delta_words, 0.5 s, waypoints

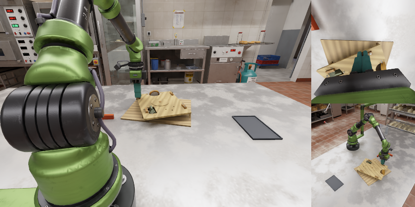R -88 256 649, 0 100 0, 0 0 100, 5. Camera 314, -1 43 90, 100 1 0

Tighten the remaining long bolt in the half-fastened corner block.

R away 1 cw 10 open 7
